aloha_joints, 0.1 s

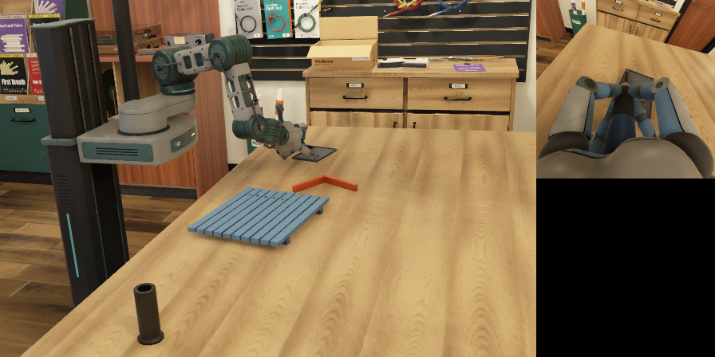R joints -73 100 70 103 -68 23 29, 452 310 819, 9 91 -39, 83 -29 -47, 24, tips 0 -22 155, 19 0 155, 0 21 155, -21 0 155. Torso joints 591. Base. Camera 994 -1666 1400, -30 90 -32, 95 30 -5
[-1.273, 1.753, 1.229, 1.794, -1.183, 0.394, 0.501, 0.15, 0.000, -0.022, 0.155, 0.019, 0.000, 0.155, 0.000, 0.021, 0.155, -0.021, 0.000, 0.155, 0.591, 0.000, 0.000, 0.000]

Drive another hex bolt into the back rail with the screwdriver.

[-1.332, 1.804, 1.209, 1.764, -1.200, 0.407, 0.307, 0.06, -0.001, -0.001, 0.144, -0.004, -0.001, 0.141, -0.007, -0.011, 0.133, 0.014, -0.001, 0.131, 0.582, 0.000, 0.000, 0.000]
